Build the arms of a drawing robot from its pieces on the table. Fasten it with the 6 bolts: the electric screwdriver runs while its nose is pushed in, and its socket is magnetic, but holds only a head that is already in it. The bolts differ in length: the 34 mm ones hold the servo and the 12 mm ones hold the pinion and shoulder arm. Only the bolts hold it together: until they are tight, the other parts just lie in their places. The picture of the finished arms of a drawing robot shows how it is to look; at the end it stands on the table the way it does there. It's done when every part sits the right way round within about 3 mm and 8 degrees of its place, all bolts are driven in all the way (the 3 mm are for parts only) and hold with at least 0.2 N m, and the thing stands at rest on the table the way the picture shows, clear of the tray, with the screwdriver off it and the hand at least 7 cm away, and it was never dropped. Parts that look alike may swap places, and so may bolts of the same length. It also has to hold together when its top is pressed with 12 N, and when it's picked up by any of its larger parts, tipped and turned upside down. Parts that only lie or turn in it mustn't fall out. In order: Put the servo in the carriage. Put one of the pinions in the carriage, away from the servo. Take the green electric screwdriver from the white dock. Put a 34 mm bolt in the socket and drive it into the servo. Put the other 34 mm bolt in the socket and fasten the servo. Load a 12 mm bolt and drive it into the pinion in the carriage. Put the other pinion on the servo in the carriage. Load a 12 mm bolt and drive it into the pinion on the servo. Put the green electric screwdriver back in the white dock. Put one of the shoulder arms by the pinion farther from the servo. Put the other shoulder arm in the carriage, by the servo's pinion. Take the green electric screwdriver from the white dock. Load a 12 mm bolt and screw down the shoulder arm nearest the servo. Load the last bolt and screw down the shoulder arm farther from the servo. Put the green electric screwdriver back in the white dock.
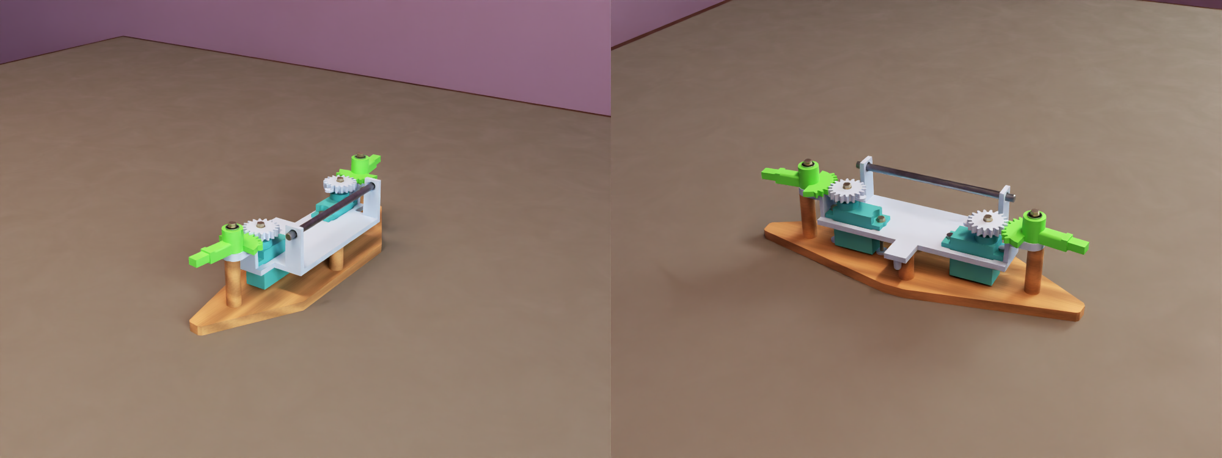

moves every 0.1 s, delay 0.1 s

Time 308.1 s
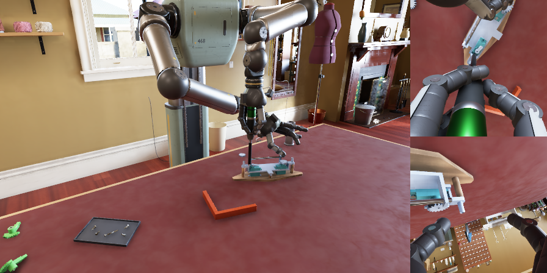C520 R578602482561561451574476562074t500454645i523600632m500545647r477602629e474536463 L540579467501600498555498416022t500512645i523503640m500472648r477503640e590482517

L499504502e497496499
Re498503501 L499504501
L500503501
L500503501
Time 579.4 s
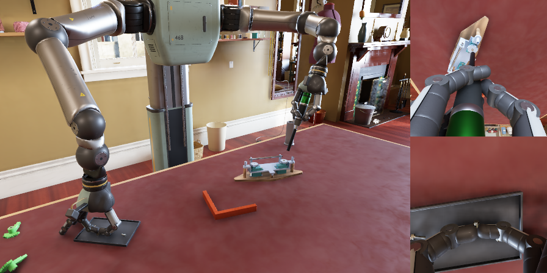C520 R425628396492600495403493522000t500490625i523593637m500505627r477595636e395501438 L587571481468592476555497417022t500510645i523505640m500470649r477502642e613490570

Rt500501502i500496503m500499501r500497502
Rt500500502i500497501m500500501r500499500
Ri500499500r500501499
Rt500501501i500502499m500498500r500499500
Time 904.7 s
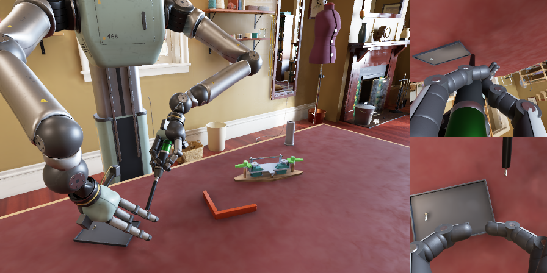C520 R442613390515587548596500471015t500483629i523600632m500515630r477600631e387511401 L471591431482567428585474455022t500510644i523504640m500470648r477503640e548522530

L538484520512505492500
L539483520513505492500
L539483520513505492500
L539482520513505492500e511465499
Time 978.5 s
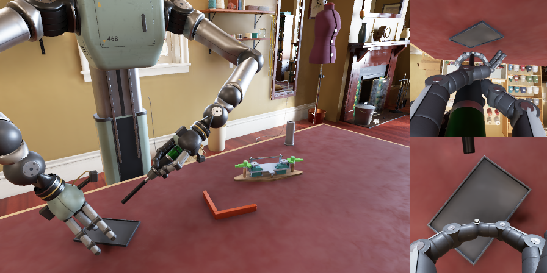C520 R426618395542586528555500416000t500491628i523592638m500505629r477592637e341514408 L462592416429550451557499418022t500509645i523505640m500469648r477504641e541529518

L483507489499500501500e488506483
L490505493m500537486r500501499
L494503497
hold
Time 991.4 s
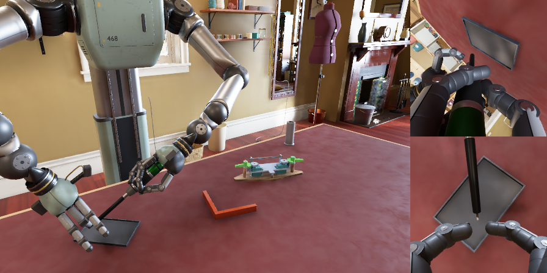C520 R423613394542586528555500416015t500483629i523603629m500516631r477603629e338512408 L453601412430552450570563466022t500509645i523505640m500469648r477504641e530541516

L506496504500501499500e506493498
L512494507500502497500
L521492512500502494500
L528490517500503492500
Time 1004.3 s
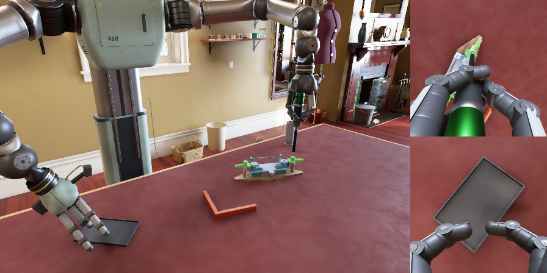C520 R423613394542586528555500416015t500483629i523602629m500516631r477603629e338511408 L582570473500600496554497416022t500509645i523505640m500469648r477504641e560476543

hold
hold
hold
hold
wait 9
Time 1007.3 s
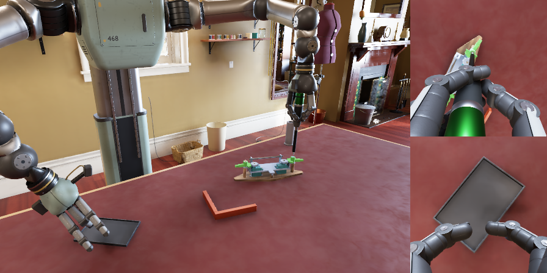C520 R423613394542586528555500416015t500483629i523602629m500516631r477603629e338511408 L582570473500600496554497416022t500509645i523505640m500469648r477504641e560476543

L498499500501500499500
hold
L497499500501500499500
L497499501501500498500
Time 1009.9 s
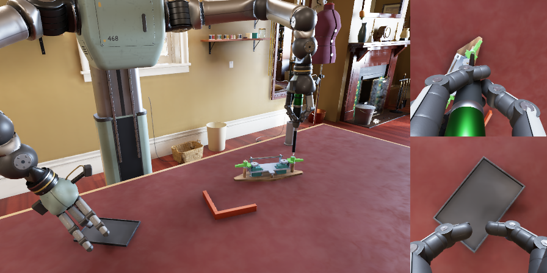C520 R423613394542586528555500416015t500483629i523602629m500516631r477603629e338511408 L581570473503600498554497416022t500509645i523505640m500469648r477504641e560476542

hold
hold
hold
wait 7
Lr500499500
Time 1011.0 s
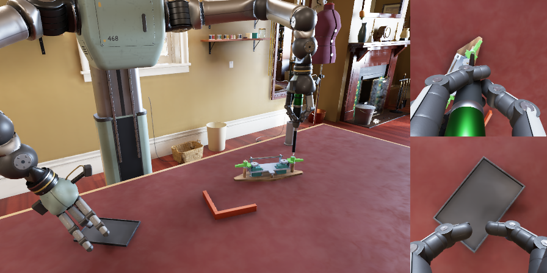C520 R423613394542586528555500416015t500483629i523602629m500516631r477603629e338511408 L581570473503600498554497416022t500509645i523505640m500469648r477504641e560476542

hold
hold
hold
Lm500537486r500502499
hold
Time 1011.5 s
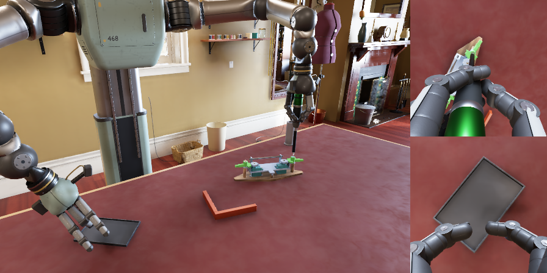C520 R423613394542586528555500416015t500483629i523602629m500516631r477603629e338511408 L581570473503600498554497416022t500509645i523505640m500469648r477504640e560476542

Lr500501500
Lm500538486
hold
hold
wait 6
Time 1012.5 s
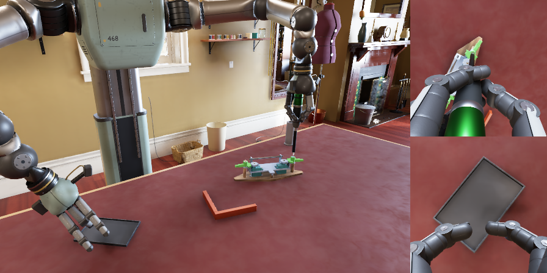C520 R423613394542586528555500416015t500483629i523602629m500516631r477603629e338511408 L581570473503600498554497416022t500509645i523505640m500469648r477504641e560476542

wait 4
Lr500499500
hold
hold
hold
Lr500502499
hold
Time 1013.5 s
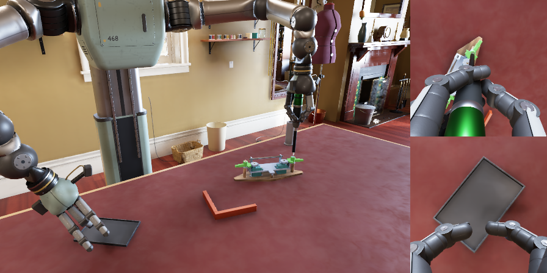C520 R423613394542586528555500416015t500483629i523602629m500516631r477603629e338511408 L581570473503600498554497416022t500509645i523505640m500469648r477503641e560476542

Lr500501500
Lr500500501
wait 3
Lr500500499
hold
hold
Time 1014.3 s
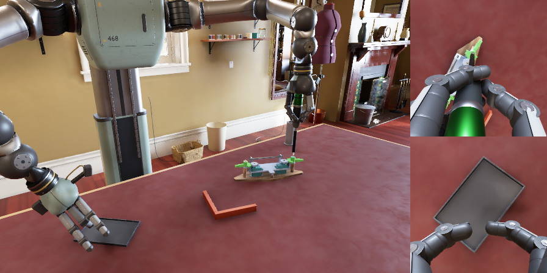C520 R423613394542586528555500416015t500483629i523602629m500516631r477603629e338511408 L581570473503600498554497416022t500509645i523505640m500469648r477504641e560476542

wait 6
Lr500500501
hold
hold
hold
Lr500500499
hold
hold
Lt500475485
Lr500500501
hold
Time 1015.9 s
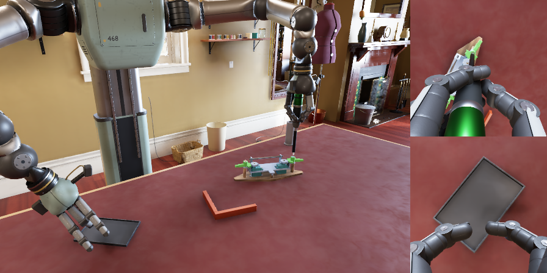C520 R423613394542586528555500416015t500483629i523602629m500516631r477603629e338511408 L581570473503600498554497416022t500509645i523505640m500469648r477503642e560476542

hold
hold
hold
Lr500500499
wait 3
Lr500499501
hold
hold
Lt500476486m500537486r500502499
Lr500503498
hold
Lm500538485r500499500
Lr500498501
Lt500475485
hold
Lt500476486m500537486r500502499
hold
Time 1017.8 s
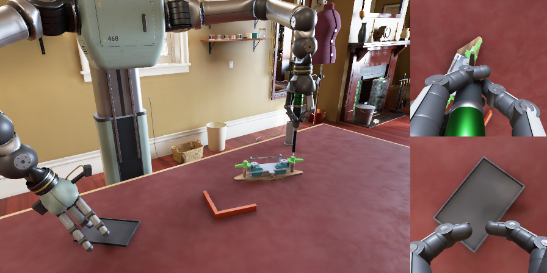C520 R423613394542586528555500416015t500483629i523602629m500516631r477603629e338511408 L581570473503600498554497416022t500509645i523505640m500469648r477503641e560476542

Lr500501500
Lm500538486r500499501
hold
Lt500475485
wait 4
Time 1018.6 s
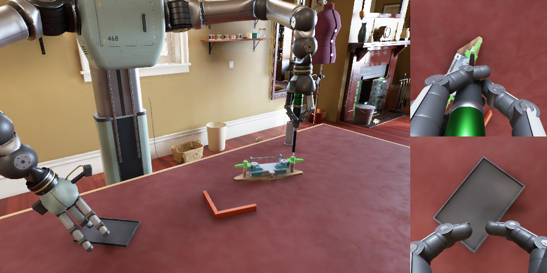C520 R423613394542586528555500416015t500483629i523602629m500516631r477603629e338511408 L581570473503600498554497416022t500509645i523505640m500469648r477503641e560476542

hold
hold
hold
hold
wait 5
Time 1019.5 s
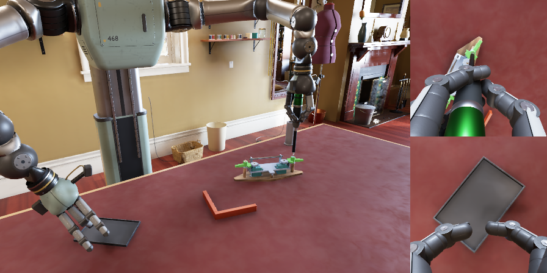C520 R423613394542586528555500416015t500483629i523602629m500516631r477603629e338511408 L581570473503600498554497416022t500509645i523505640m500469648r477503641e560476542

hold
hold
hold
hold
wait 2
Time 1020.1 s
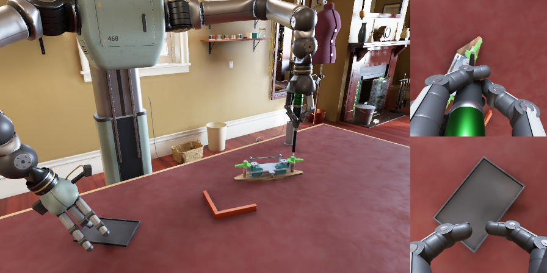C520 R423613394542586528555500416015t500483629i523602629m500516631r477603629e338511408 L581570473503600498554497416022t500509645i523505640m500469648r477503641e560476542

hold
hold
hold
hold
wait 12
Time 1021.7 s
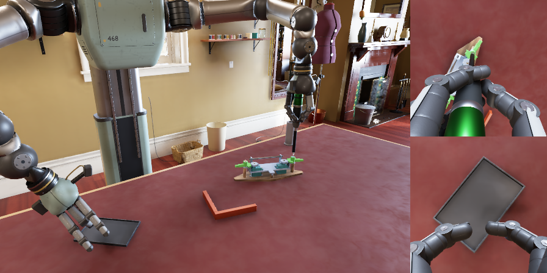C520 R423613394542586528555500416015t500483629i523602629m500516631r477603629e338511408 L581570473503600498554497416022t500509645i523505640m500469648r477503641e560476542

hold
hold
hold
hold
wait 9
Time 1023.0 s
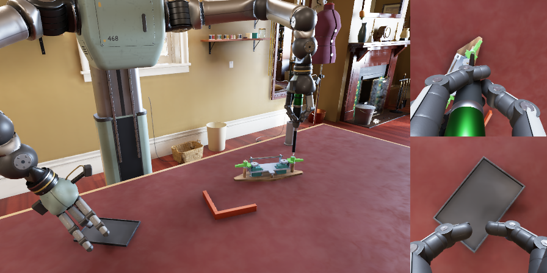C520 R423613394542586528555500416015t500483629i523602629m500516631r477603629e338511408 L581570473503600498554497416022t500509645i523505640m500469648r477503641e560476542

hold
hold
hold
hold
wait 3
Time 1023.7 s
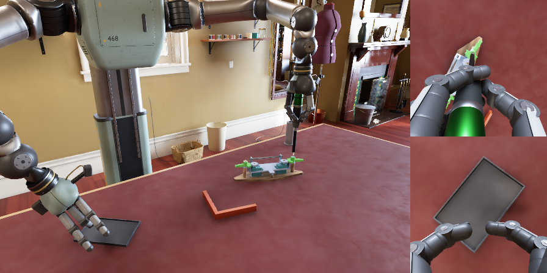C520 R423613394542586528555500416015t500483629i523602629m500516631r477603629e338511408 L581570473503600498554497416022t500509645i523505640m500469648r477503641e560476542

hold
hold
hold
hold
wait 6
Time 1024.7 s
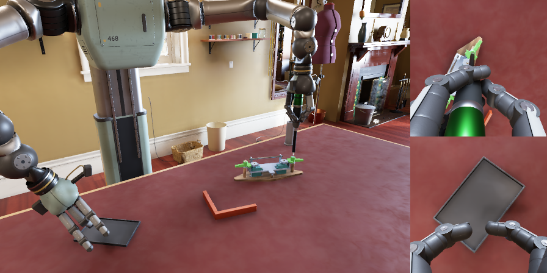C520 R423613394542586528555500416015t500483629i523602629m500516631r477603629e338511408 L581570473503600498554497416022t500509645i523505640m500469648r477503641e560476542

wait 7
Lr500499501
hold
Lr500499500
Lt500476486m500537486r500503498
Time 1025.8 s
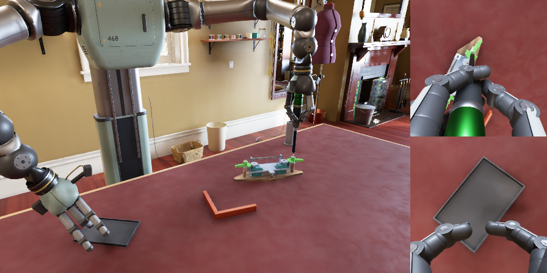C520 R423613394542586528555500416015t500483629i523602629m500516631r477603629e338511408 L581570473503600498554497416022t500509645i523505640m500469648r477502642e560476542

hold
Lr500501500
Lt500475485r500499500
Lm500538486
Lr500499500
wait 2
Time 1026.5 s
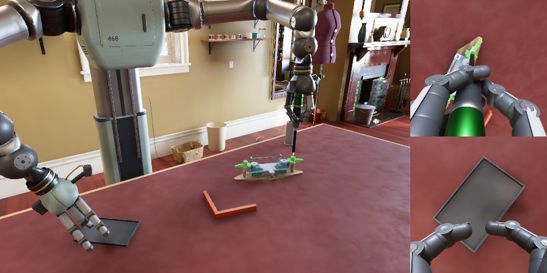C520 R423613394542586528555500416015t500483629i523602629m500516631r477603629e338511408 L581570473503600498554497416022t500509645i523505640m500469648r477503641e560476542

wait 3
Lr500499501
hold
Lm500537486r500502499
hold
hold
Lm500538486r500499501
hold
hold
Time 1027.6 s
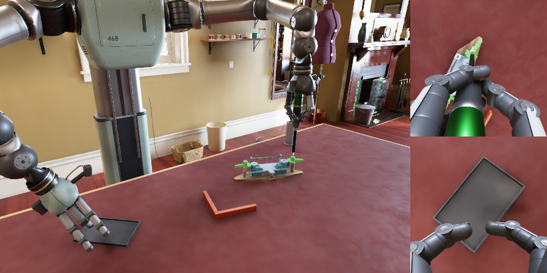C520 R423613394542586528555500416015t500483629i523602629m500516631r477603629e338511408 L581570473503600498554497416022t500509645i523505640m500469648r477503641e560476542

hold
hold
hold
hold
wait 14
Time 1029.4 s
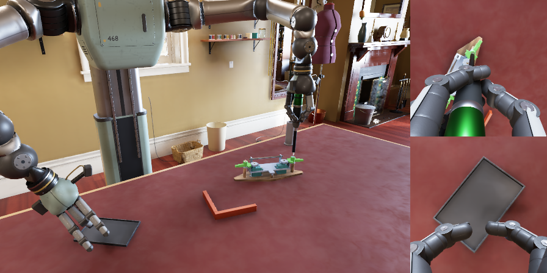C520 R423613394542586528555500416015t500483629i523602629m500516631r477603629e338511408 L581570473503600498554497416022t500509645i523505640m500469648r477503642e560476542

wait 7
Lr500499500
L499500500
L499501500
Lm500537486r500503498
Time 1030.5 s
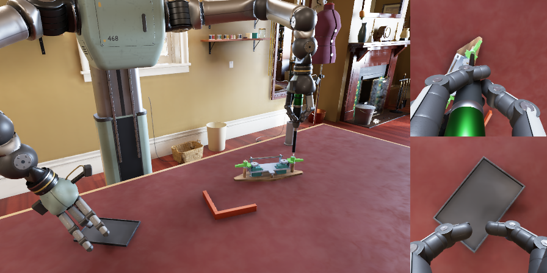C520 R423613394542586528555500416015t500483629i523602629m500516631r477603629e338511408 L581571473503600498554497416022t500509645i523505640m500469648r477502641e560476541

L498499501500500499500
L498500501
Lm500538486r500498501
L499500501
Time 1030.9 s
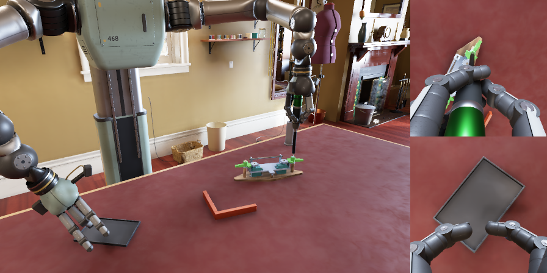C520 R423613394542586528555500416015t500483629i523602629m500516631r477603629e338511408 L581571473503600498554497416022t500509645i523505640m500469648r477504640e560476542

hold
L499500501r500499501
L500501501r500502499
L499498501m500537486
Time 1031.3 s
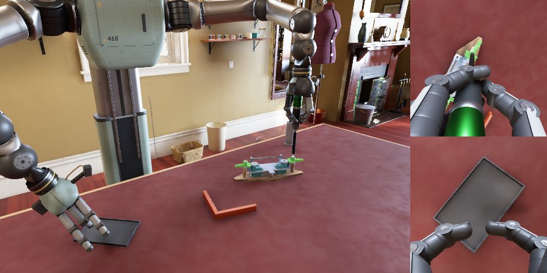C520 R423613394542586528555500416015t500483629i523602629m500516631r477603629e338511408 L581572473503600498554497416022t500509645i523505640m500469648r477503641e560476541

L499498501
Lm500538486r500499501
hold
hold
hold
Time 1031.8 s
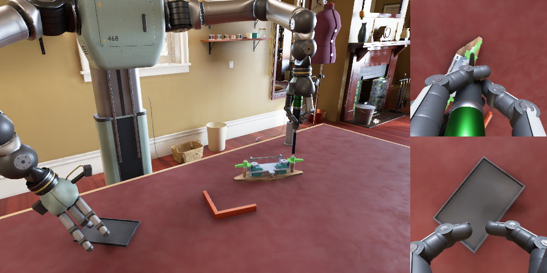C520 R423613394542586528555500416015t500483629i523602629m500516631r477603629e338511408 L581572473503600498554497416022t500509645i523505640m500469648r477503641e560476541

hold
L499499500
L498499499
L498499498
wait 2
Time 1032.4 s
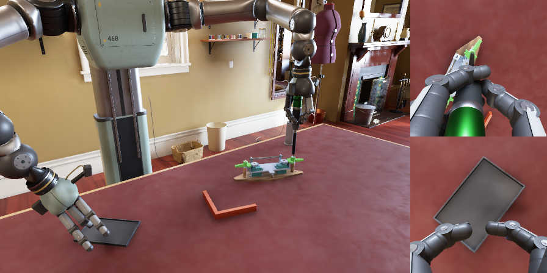C520 R423613394542586528555500416015t500483629i523602629m500516631r477603629e338511408 L581572472503600498554497416022t500509645i523505640m500469648r477503642e560476541

L501499503
L502499505
L502499504
L499499502m500537486r500502498
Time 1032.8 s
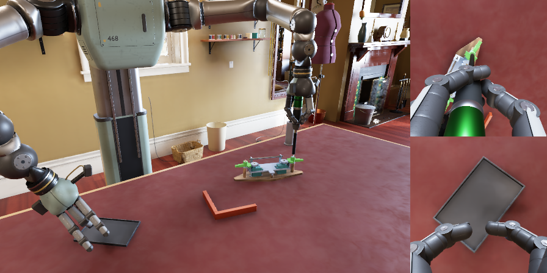C520 R423613394542586528555500416015t500483629i523602629m500516631r477603629e338511408 L582572473503600498554497416022t500509645i523505640m500469648r477503641e560477542

L496500500
L494500499r500499500
Lm500538486
L499499500r500498502
